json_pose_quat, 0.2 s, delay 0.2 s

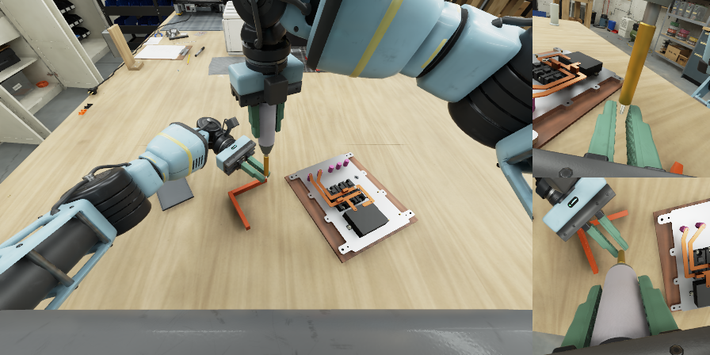R 521 0 273, 0 0 -100, 42 -91 0, 36. L 527 8 111, -61 -77 -18, -79 62 1, 12. Base. Head 0 52. Camera 195 0 528, 61 0 -79, 0 -100 0
{"right": {"position": [0.521, 0.000, 0.273], "rotation": [0.001, -0.976, -0.217, -0.001], "gripper": 0.036}, "left": {"position": [0.527, 0.008, 0.111], "rotation": [0.576, 0.339, -0.690, 0.278], "gripper": 0.012}, "base": [0.000, 0.000, 0.000], "head": [-0.001, 0.909]}

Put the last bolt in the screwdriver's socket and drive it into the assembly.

{"right": {"position": [0.519, -0.025, 0.271], "gripper": 0.020}, "left": {"position": [0.541, 0.055, 0.115], "rotation": [0.577, 0.339, -0.690, 0.278]}}
